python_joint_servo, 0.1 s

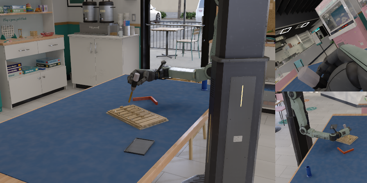R joints -44 1 87 85 -70 -20, 210 483 180, -83 47 -28, 43 88 21, 23, tips 15 36 148, 31 76 150, 8 79 150, -14 52 67. Torso joints 705. Base. Camera -1552 682 637, 95 -12 -28, -12 -99 -1
arm.servo_j([-0.769, 0.014, 1.514, 1.479, -1.214, -0.349])
arm.gripper.move(0.023)
arm.move_thumb(0.015, 0.036, 0.148)
arm.move_index(0.031, 0.076, 0.150)
arm.move_middle(0.008, 0.079, 0.150)
arm.move_ring(-0.014, 0.052, 0.067)
torso.move(0.705)
base.move(0.000, 0.000, 0.000)

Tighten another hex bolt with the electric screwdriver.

arm.servo_j([-0.762, 0.064, 1.472, 1.448, -1.289, -0.213])
arm.gripper.move(0.008)
arm.move_thumb(0.023, 0.074, 0.132)
arm.move_index(0.028, 0.057, 0.143)
arm.move_middle(0.007, 0.058, 0.141)
